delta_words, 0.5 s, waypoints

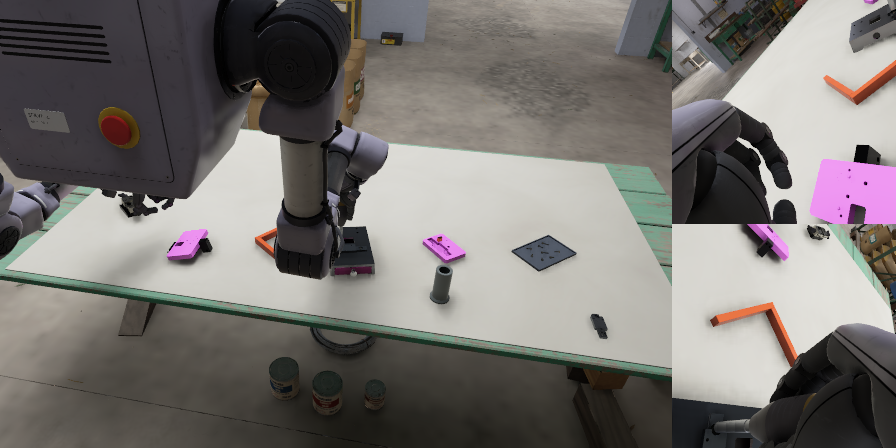R 22 679 1000, 23 96 18, -89 13 44, 26, tips 15 26 124, 22 68 126, 5 67 125, -12 60 122, -31 61 109. L -444 705 1048, 14 98 10, -77 17 -61, 1, tips 15 -35 108, 22 -58 109, 5 -43 74, -11 -40 66, -27 -37 60. Base. Camera 827, 1 58 82, 100 -1 0

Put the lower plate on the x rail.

R right 2 up 37 away 1 cw 2 close 15t506539483i498476491m500488496r499501500l500501500 L right 0 open 1t500499500i500500500m500500500r500500500l500500500 B500500500
